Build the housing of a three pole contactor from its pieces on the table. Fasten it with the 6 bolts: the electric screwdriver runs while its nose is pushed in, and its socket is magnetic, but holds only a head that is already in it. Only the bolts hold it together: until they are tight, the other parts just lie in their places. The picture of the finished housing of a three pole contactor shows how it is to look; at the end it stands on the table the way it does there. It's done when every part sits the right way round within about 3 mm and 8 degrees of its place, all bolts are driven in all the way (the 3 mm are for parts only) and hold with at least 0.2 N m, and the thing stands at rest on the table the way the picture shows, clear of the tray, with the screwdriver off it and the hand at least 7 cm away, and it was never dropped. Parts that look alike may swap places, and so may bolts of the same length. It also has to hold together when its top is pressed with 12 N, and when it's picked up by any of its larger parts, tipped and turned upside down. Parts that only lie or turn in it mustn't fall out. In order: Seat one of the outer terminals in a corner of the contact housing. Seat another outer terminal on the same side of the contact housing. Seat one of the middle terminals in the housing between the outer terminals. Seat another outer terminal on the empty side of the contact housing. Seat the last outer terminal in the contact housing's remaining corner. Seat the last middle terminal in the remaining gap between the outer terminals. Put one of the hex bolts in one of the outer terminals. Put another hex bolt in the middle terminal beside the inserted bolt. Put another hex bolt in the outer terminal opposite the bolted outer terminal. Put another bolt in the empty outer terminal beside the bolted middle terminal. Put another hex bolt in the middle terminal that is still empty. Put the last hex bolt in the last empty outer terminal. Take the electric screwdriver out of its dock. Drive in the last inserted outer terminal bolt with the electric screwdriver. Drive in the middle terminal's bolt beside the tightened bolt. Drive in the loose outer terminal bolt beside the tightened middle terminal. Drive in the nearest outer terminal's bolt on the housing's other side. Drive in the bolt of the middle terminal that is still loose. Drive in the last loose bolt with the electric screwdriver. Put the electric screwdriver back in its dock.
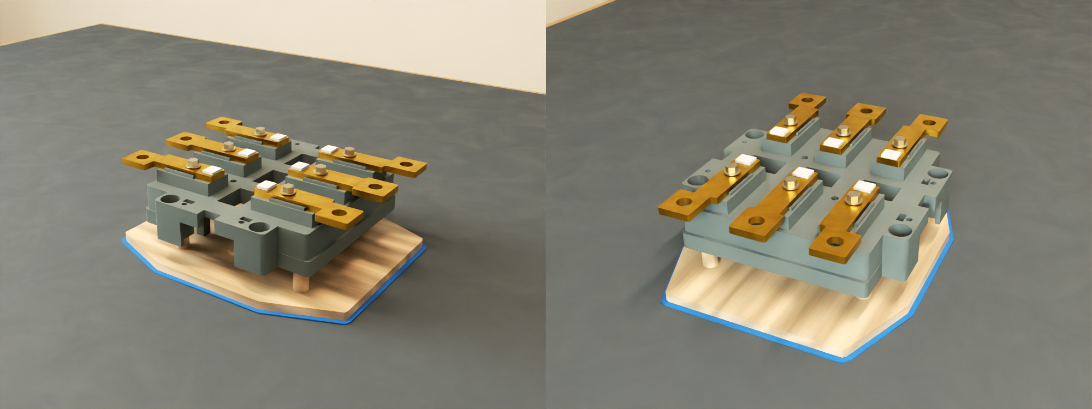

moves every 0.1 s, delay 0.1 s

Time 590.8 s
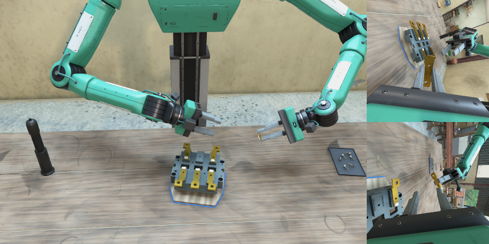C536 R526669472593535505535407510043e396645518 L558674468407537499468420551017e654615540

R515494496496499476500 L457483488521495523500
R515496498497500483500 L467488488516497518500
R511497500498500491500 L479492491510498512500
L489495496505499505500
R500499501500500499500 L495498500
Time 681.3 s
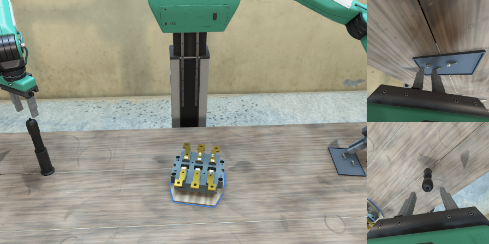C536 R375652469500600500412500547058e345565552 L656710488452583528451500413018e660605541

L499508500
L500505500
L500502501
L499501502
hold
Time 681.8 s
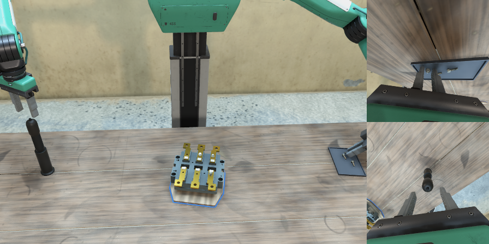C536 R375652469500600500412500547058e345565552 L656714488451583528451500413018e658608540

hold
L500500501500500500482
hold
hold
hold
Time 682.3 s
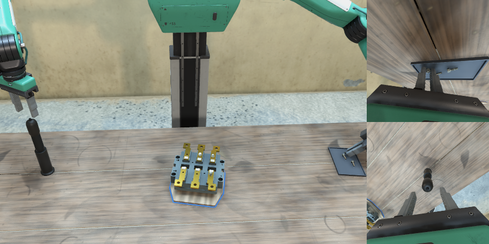C536 R374652469500600500412500547058e345565552 L656714488451583528451500413011e658608540

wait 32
L499497501
L496490501499501501500
L491480500497503502500
L482469498494507503500
L472463497490512504500
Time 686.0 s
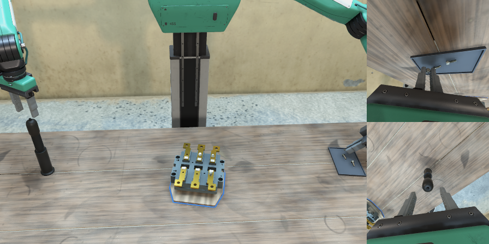C536 R375651469500600500412500547058e345565552 L653708488451583527448497414011e660605542

L463463495487517506500
L456466494485520507500
L451470494484521507500
L449474495484521507500
L448478495484520507500
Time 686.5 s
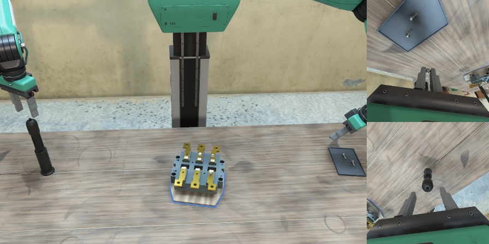C536 R375652469500600500412500547058e345565552 L632691485451584522425472440011e666592549

L448480494484520507500
L448482494484521506500
L448484493483521505500
L447486493483520505500
L448488493483520505500e495511488
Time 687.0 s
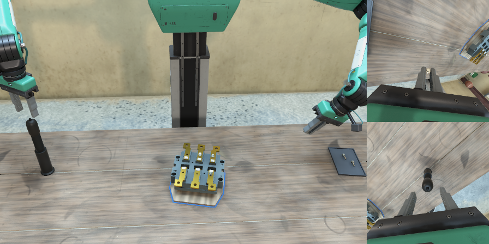C536 R374652469500600500412500547058e345565552 L604682482449585516414452482011e666592549

L447489493484521504500
L446489493483521504500
L446489494483520504500
L445489494483520503500
L444492494483521503500
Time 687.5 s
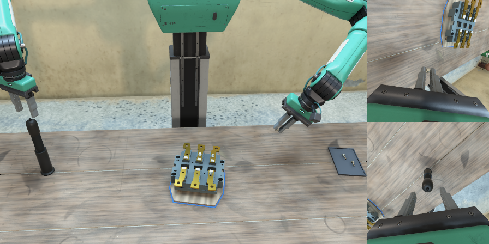C536 R374652469500600500412500547058e345565552 L576676478448585510420448529011e662600542

L444495494483521503500
L444496494483521502500
L445497494483520502500e476526469
L445498493483520502500
L444500492483521501500
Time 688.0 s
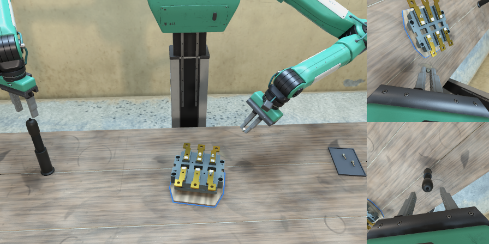C536 R374652469500600500412500547058e345565552 L547674475447585504441460571011e652614529

L444502492483521500500
L444506492483520501500
L446511494483520501500
L450516494483520500500
L456520495484518500500
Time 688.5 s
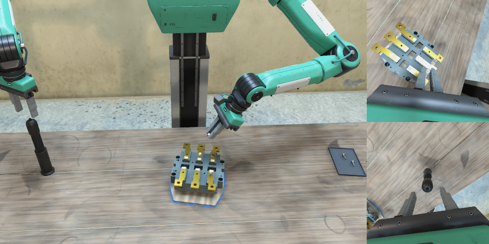C536 R374652469500600500412500547058e345566552 L520677471447584499470483594011e633627513

L465522496487515500500
L475523498491510500500
L484521499495506500500
L492517501
L496511502499501500500
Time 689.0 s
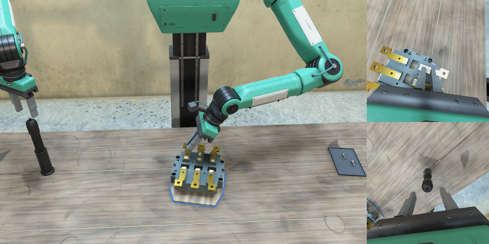C536 R374652469500600500412500547058e345566552 L502690469446584495494502600011e618635507

L498505502
hold
L500500501
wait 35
L501500501
L502501501
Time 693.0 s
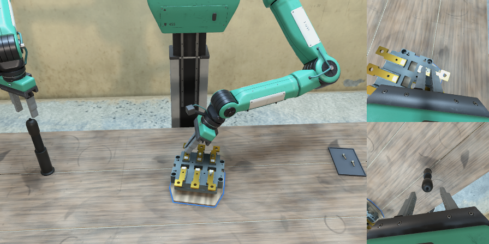C536 R374652469500600500412500547058e345566552 L501692469446584495495503600011e617636507

L502503501
L502503501
L501502501
hold
hold
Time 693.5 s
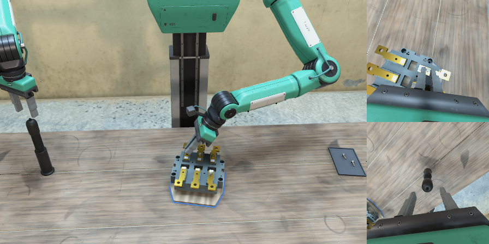C536 R374652469500600500412500547058e345566552 L501693469446584495495503600011e617637507

L500501501
L499500501
hold
L499500501
L499500501500500501500
L499499501500500503500
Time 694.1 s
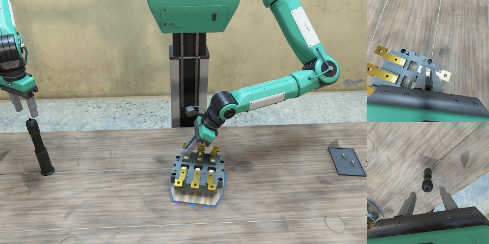C536 R374652469500600500412500547058e345566552 L501693469446584495495503600011e616637507

L500499501501500506500
L501499501501500509500
L502501501501500511500
L503502501501500511500
L502502501501500508500
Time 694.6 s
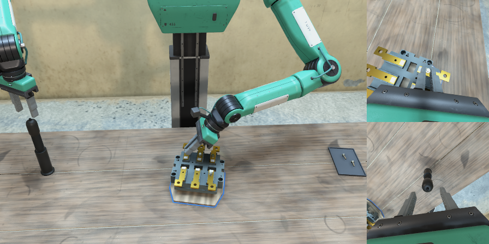C536 R374652469500600500412500547058e345566552 L501694469437577496495501600011e619637510

L502501501501499505500
hold
L501499501500500501500
L501499501
hold
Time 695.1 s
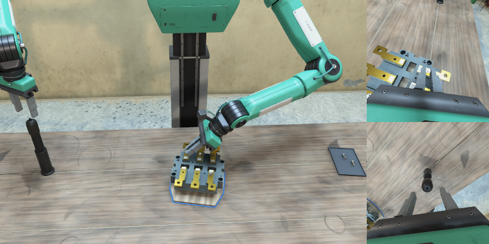C536 R374652469500600500412500547058e345566552 L501694469430572497494499600011e621638513

Le495508510
hold
hold
hold
hold
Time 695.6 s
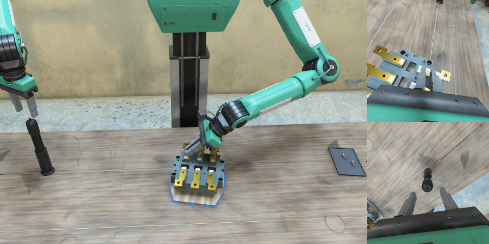C536 R374652469500600500412500547058e345565552 L501694469430572497494498600011e620640515

hold
hold
hold
hold
hold
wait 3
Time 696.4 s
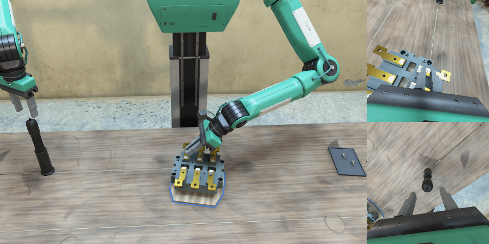C536 R374652469500600500412500547058e345565552 L501694469430572497494498600011e620640515

hold
hold
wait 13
L501499501500500500514
L501499501500500500509
hold
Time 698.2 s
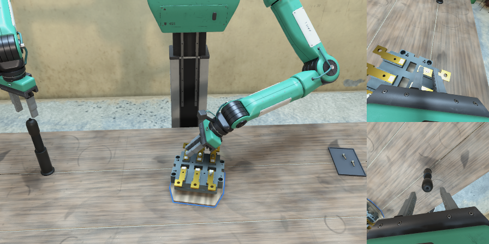C536 R374652469500600500412500547058e345565552 L501694469430572497494498600023e620640515

hold
hold
L502495501
L505490501
L512482501503496500500
L520477501506491499500
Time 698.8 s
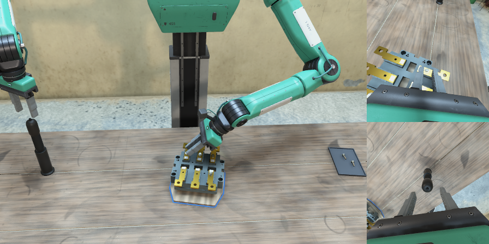C536 R374652469500600500412500547058e345565552 L502693469430572497494498600020e621639515

L528476502512483497500
L533478503517476496500
L535482505519472497500
L536487505519470497503
L537491506519468497500
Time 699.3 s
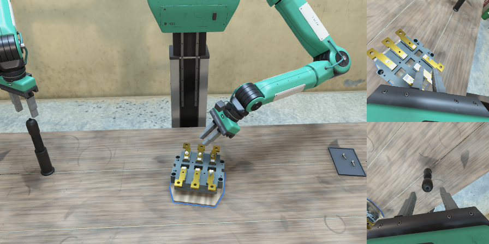C536 R374652469500600500412500547058e345565552 L516681470436576492462478590020e632634522

L538493506519467497495
L538496505518467498500
L539497504517467499500
L539497505516467500500
L539497505515466500500
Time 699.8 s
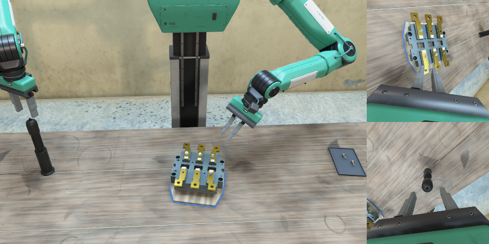C536 R374652469500600500412500547058e345565552 L536678472447583483420457542018e641631535

L540499504515465500500e516489522
L540501504514465501500
L541502503512465502500
L541502504511465502500
L541501505511465502500
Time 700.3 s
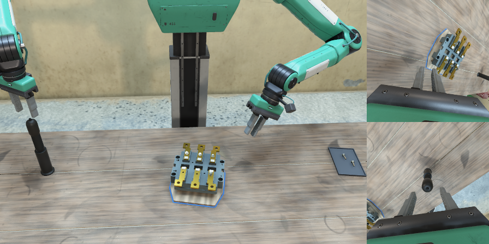C536 R374652469500600500412500547058e345565552 L556678473459588476415453476018e650625548

L541501506510464503500
L540502505509463504500e511485523
L538504505508464504500
L539505506507464505500
L540506507506463505500
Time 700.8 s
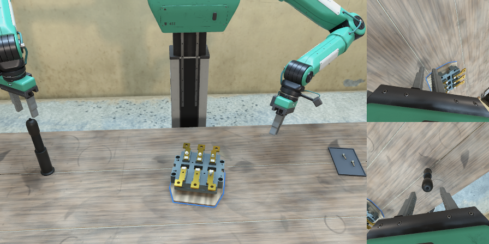C536 R374652469500600500412500547058e345565552 L577679475472591469452458423018e656618560

L540506507505463505500
L539506506504464506500e504490521
L539507506503464506500
L540507506502463507500
L539507506501463507500e489507531
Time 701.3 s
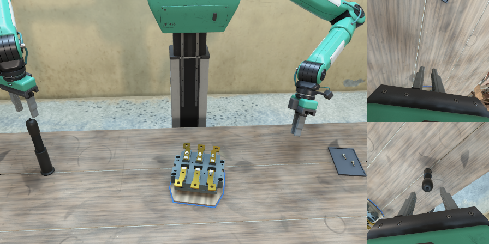C536 R374652469500600500412500547058e345566552 L598683478485591462515464408018e658612573

L537508506500464507500e473529541
L538509506498464508500e454549548
L540511506497463509500e438560546
L539511505497463509500e426562535
L536512504496464509500e418562520
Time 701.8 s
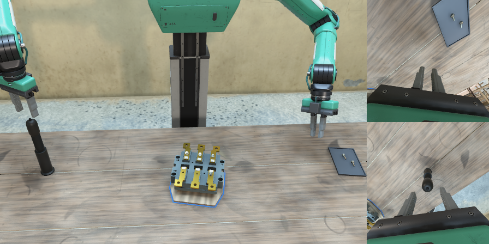C536 R374652469500600500412500547058e345566552 L618687480499590456573471438018e642628594

L534513504495464509500e412559507
L533513504494464509500e410554492
L533516504493465510500e416544481
L532519504492466510500e422537469
L529520503492469509500e430529462
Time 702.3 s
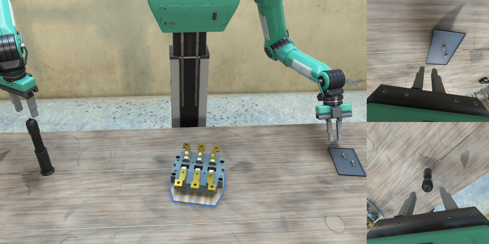C536 R374652469500600500412500547058e345565551 L637694483513587452599484498018e600655597

L524520503492473508500e444520462
L517519501494481506500e460512468
L511518500496489503500e471508472
L506514498498495501500
L503510499
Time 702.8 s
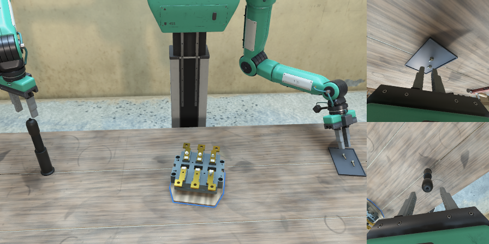C536 R374652469500600500412500547058e345565551 L648704485522583449592499539018e574664581

L502505499
L502502500
L501501500
hold
hold
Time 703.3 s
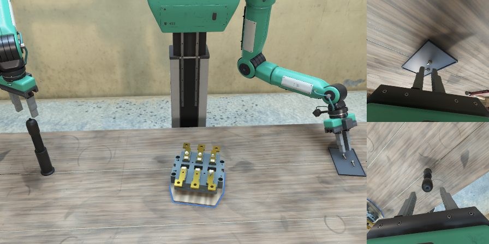C536 R374652469500600500412500547058e345565551 L649708484523583449591500541018e573665579

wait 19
L501500501500501500500
L501501501500504500500
L501503501500508500500
L502505501500514500500
L503507501499517501500
